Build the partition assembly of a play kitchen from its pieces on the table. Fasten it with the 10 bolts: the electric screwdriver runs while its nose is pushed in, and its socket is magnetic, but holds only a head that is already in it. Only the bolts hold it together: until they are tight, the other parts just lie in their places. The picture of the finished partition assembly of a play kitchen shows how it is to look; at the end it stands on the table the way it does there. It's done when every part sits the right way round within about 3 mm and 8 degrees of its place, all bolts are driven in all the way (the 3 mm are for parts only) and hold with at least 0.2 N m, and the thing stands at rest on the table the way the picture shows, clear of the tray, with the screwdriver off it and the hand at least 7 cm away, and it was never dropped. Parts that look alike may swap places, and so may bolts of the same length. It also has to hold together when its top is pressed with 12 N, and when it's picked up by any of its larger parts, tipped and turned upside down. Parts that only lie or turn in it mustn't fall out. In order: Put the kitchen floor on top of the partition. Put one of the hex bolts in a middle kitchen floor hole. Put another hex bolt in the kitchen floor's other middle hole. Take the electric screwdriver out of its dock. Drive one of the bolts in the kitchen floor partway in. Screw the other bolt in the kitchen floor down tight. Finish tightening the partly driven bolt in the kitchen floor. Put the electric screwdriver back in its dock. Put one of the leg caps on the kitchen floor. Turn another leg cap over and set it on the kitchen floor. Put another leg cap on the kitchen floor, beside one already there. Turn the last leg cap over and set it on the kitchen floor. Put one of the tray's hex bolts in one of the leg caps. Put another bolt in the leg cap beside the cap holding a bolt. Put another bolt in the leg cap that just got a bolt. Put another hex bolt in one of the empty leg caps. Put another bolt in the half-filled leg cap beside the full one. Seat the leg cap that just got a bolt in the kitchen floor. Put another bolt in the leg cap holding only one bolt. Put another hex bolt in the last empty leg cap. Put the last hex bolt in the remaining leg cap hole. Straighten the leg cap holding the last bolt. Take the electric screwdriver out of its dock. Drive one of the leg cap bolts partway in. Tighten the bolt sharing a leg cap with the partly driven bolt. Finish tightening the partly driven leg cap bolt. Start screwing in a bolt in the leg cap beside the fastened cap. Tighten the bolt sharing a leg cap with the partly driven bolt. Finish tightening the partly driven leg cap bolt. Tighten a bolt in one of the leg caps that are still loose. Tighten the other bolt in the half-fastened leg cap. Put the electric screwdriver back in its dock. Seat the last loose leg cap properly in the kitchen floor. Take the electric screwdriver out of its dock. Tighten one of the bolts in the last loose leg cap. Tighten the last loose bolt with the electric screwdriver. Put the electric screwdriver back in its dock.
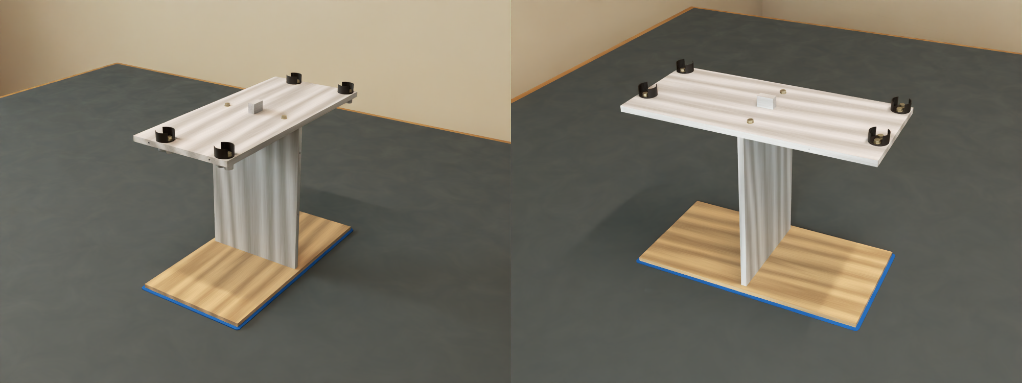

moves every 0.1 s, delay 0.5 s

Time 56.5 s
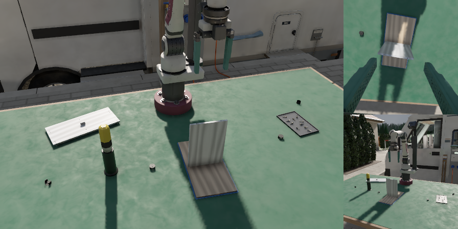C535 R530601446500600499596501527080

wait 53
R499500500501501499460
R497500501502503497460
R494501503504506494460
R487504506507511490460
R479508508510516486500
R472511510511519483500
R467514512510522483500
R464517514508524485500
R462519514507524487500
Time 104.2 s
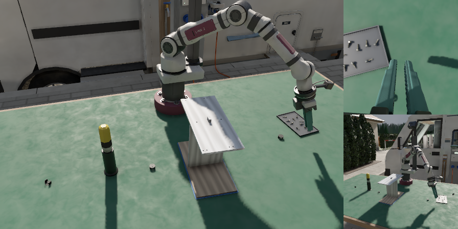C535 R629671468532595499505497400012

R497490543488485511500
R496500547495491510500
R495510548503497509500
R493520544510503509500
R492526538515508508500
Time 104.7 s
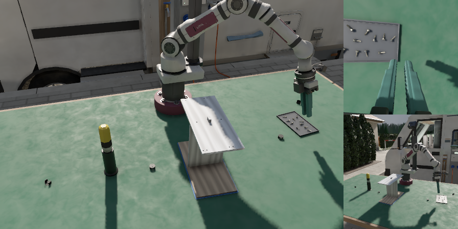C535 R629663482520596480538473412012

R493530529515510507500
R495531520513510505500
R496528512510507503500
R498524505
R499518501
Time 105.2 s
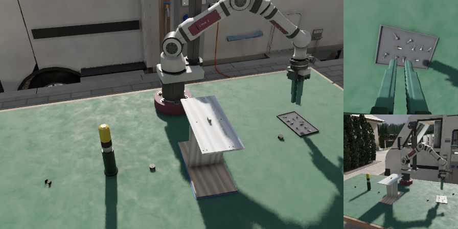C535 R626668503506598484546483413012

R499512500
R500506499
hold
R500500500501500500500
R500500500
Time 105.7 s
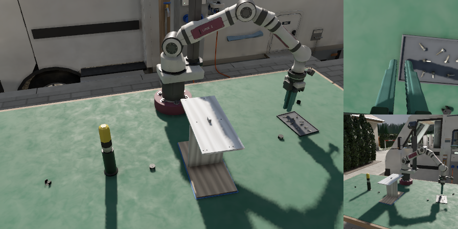C535 R624682511499600499536500407012

hold
hold
hold
hold
hold
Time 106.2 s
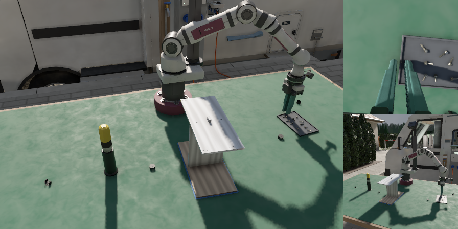C535 R624684511499600500536501407012

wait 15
R500502500
R501505500
R501506501
R501505500
R500503500
hold
hold
hold
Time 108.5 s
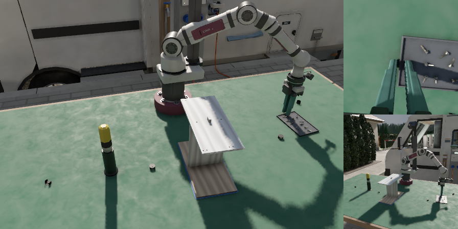C535 R624686511499600501536501407012

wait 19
R500502500500500500488
hold
hold
hold
hold
hold
hold
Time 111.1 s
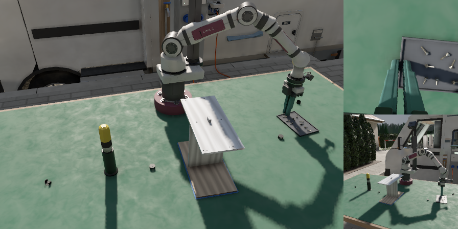C535 R624687511499600500536501407002

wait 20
R499501500
R498500501
R495500505500500500500
R491500508
R489500510
R488500511
R490500510
R492500507
R494500505
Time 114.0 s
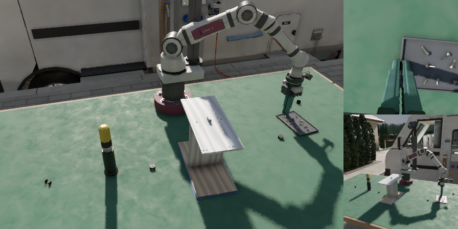C535 R623687512500600500536500407003

hold
R498500502
hold
hold
hold
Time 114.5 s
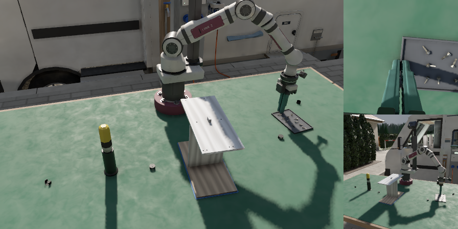C535 R619687516500600500536500407003

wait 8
R499500502500501501514
R499500502500501501509
hold
hold
hold
hold
hold
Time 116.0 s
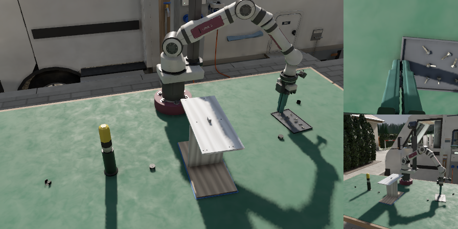C535 R619687516499600500536500407005

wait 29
R500498499
R499496499500500500504
R500494497500503500500
R500494494500508500500
R501496489500513500497
R501499485500516500500
R501500486500515500500
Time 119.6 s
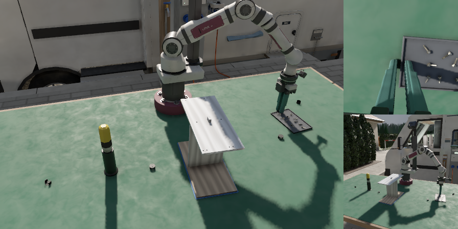C535 R618686516499600500536500407012

R500500490500511500500
R500500495500506500500
R500501498
hold
hold
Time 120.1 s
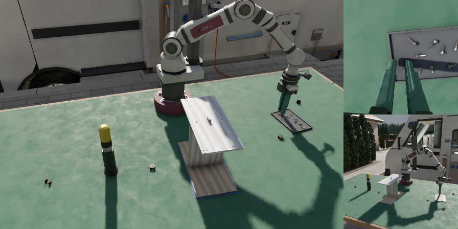C535 R619684511499600501516501401012

hold
hold
hold
hold
hold
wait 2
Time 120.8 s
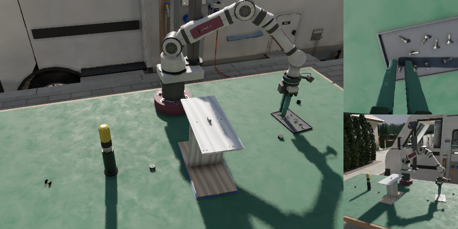C535 R619684509499600501508501400012

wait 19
R499501500500501500500
R499504499500502500500
R499505499500502500500
R499505500
hold
hold
hold
hold
hold
hold
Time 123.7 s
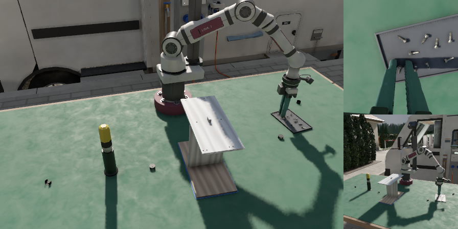C535 R618686509499600501506501400012

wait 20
R500500500500500500487
hold
hold
hold
hold
hold
hold
hold
hold
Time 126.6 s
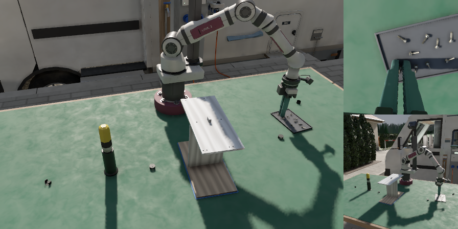C535 R618686509499600501506501400006

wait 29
R500498500
R500495500
R500491500500499501500
R499486500500496503500
R496484499501490506500
R493484497502484509500
R488485494503478512500
R483487492504472516500
R479489490506469517500
R475489488507468517500
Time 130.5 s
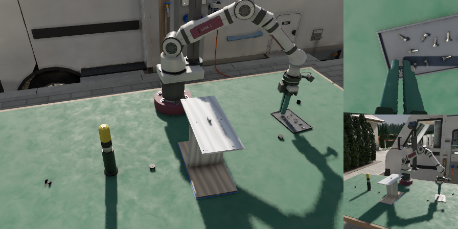C535 R618681509496600501511501401006

R473487485509468517500
R472487483510468517500
R471486481511469517500
R469485480512469517500
R468484479513469517500
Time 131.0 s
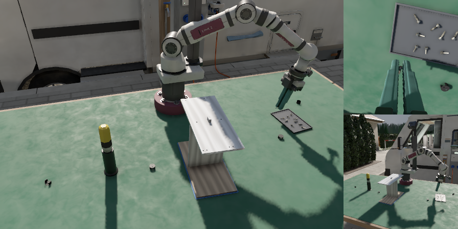C535 R611675505474597501549514414006

R468484477514469517500
R468482475515470518500
R468480474515471518500
R468479473515471518500
R468479472516471518500
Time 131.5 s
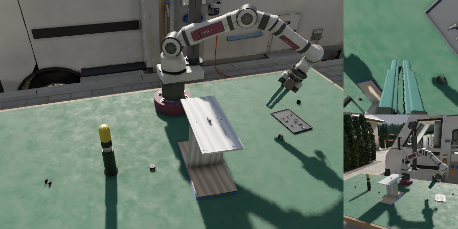C535 R595666495446584494580549465006

R468478471517471519500
R468478470517472520500
R469478470517473520500
R471477469517474521500
R472477468517474522500
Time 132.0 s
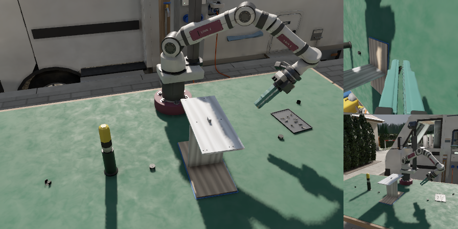C535 R579657482430570483567572518006

R472477468517475522500
R472478468517475523500
R474478469516476524500
R476478470516476525500
R478480470516477526500
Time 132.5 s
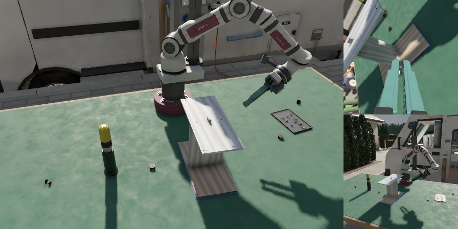C535 R563645466423552465519573566006

R480483472515478526500
R482486475514479526500
R485493480512481524500
R489500485510484520500
R493506490507489514500
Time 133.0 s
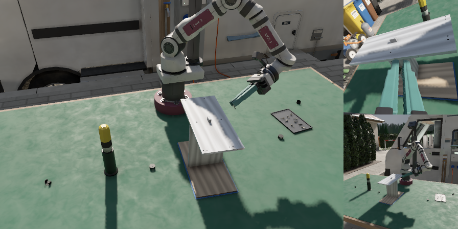C535 R547632448426532441454539580006

R496511495504494508500
R498511498502497504500
R500509499
R500506500
R500504501
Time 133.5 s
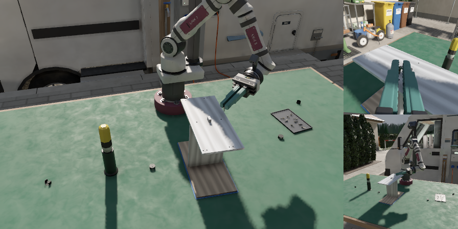C535 R539628437437519425423499564006

R500503501
hold
hold
hold
hold
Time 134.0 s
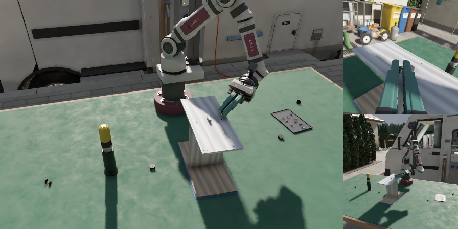C535 R538632436440517422420490559006

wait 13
R500502500
R500504500
R500504500
R500503500
R500502500
hold
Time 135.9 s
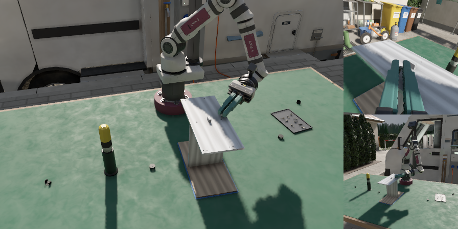C535 R538633436440517422420490559006

hold
hold
hold
hold
hold
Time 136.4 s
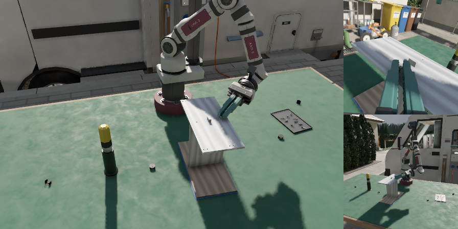C535 R538635436440517422420490559006

hold
hold
hold
hold
hold
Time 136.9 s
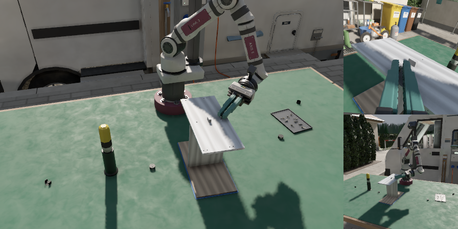C535 R538635436440517422420490559006

hold
R500500500500500500515
R500500500500500500505
hold
hold
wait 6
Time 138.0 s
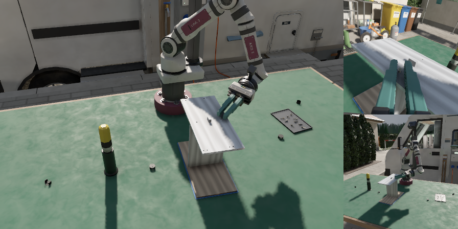C535 R538635436440517422420490559011

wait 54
R500498500
R501496501
R502493502500501499500
R502490503500502498500
R504489504498506494500
R505490506496510489503
R508493508495515484500
R511498510493520480496
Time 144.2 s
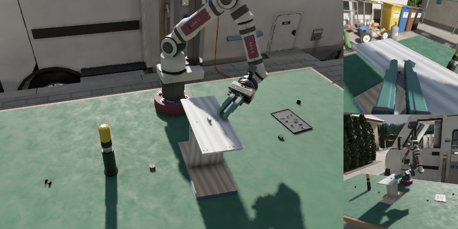C535 R538634436440517422420490559011

R514502512491523478500
R516505514490524477500
R519508516489525478500
R521509517489526479500
R523510518489527480500
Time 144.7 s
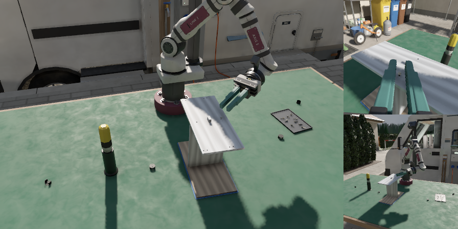C535 R541629439432524430429506571014

R524511518488527481500
R525513519487528483500
R526514521487529484500
R527514522487529485500
R528514523487529486500
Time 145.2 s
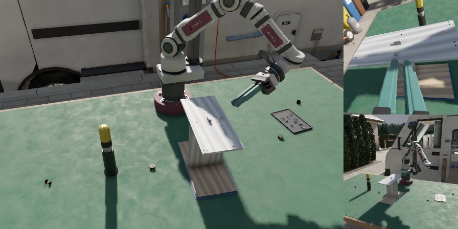C535 R551632447421545458477541588009

R530515524487530487500
R532516524487531488500
R534517524487532489500
R534517524487532490500
R534517524487532491500
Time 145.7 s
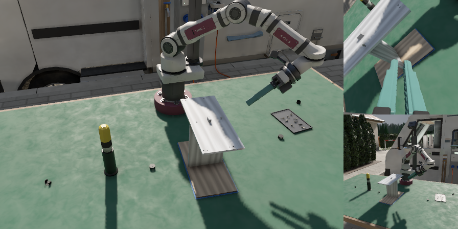C535 R567639460425565489542560568009

R535517525487533492500
R535518525487533493500
R535519525488533494500
R536519524488534495500
R537519523488534495500
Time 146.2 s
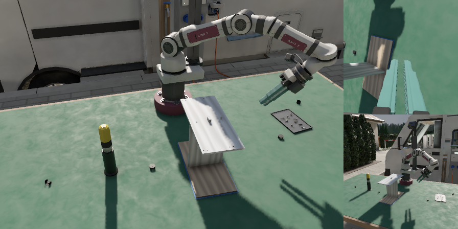C535 R582647471438578509577559523009

R537519522487534495500
R536520521487534495500
R534519519487534495500
R532518517488533495500
R530517514487533495500
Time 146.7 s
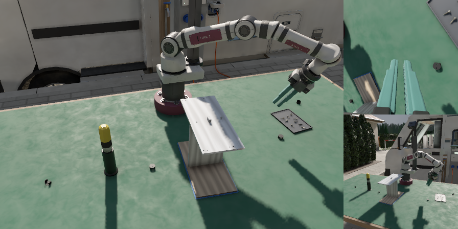C535 R601656485457588521578548460009

R528517511487533494500
R524517509487532493500
R520517507487530492500
R514518504489524493500
R509520501491518494500
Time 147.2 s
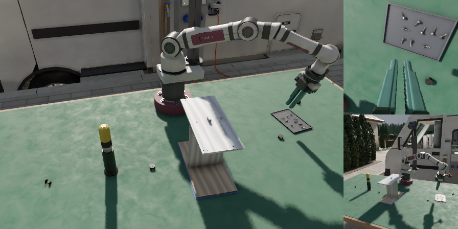C535 R619666496477595520541528413009

R505520500494511496500
R502518500497505498500
R501514499
R500510499
R500506500
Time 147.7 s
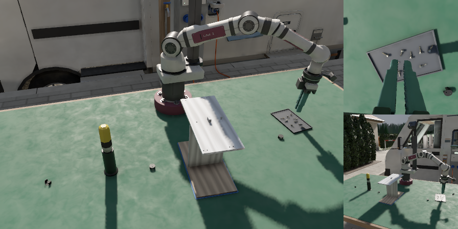C535 R631676501496600505487504401009

R500502500
hold
hold
hold
hold
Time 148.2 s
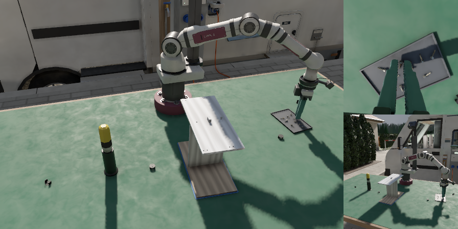C535 R632684501499600501479501402009

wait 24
R500501500
R500504500500501500500
R500505500
R500505500
hold
hold
hold
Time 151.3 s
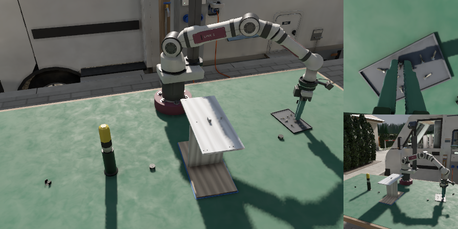C535 R632685501499600501479501402009

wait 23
R500500500500500500491
hold
hold
hold
hold
hold
hold
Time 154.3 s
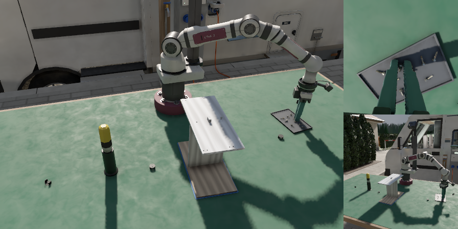C535 R632686501499600501479501402009

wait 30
R500498500
R499494500
R497487499501499500500
R494480497502498500500
R488473493503496501500
R481468490504494501500
R474466485505493501500
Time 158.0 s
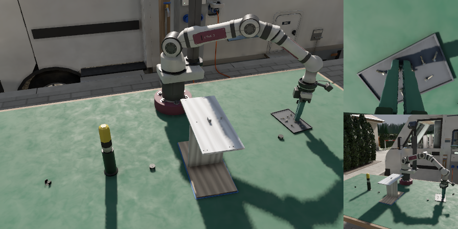C535 R632686501499600501479501402006

R469465482507493501500
R466465482508494500500
R464466482508494499500
R463468482508495499500
R462470481509495498500
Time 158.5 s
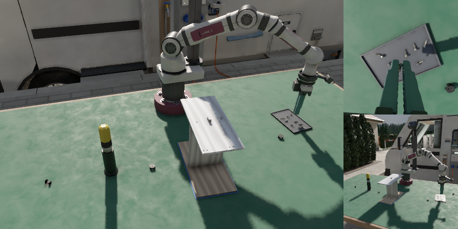C535 R627674498500600505484505401006

R461471480509496496500
R461473480509497494500
R460475480509497492500
R460476479509498490500
R459479479509499488500
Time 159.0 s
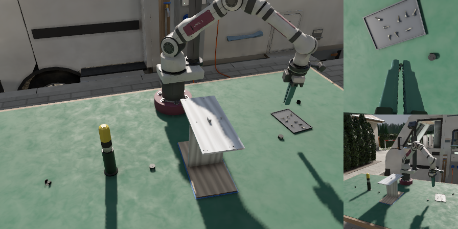C535 R609656488502598518496518402006

R458481479508500486500
R458483478506502484500
R458486477505503483500
R458489476503505482500
R458490475500507480500
